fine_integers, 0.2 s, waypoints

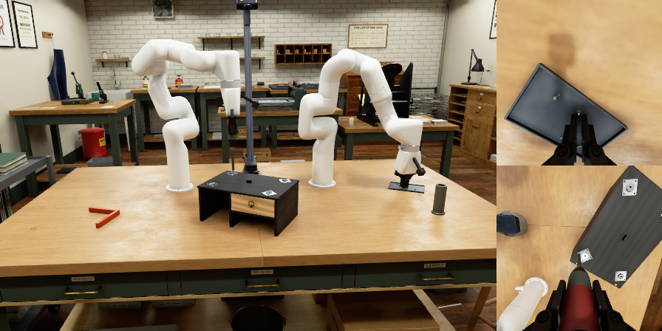R 284 -82 320, 0 2 -100, 100 4 1, 36. L 152 679 32, -7 -2 -100, 20 -98 0, 6. Camera 1756 -84 585, -96 4 -27, 5 100 -1
28430,-8170,32000,-21746,-22542,-264,3565,15233,67926,3198,31153,3112,-1074,587

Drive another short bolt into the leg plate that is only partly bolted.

28424,-8371,32000,-21740,-22536,-283,0,15243,67927,2998,31132,3350,-1085,794
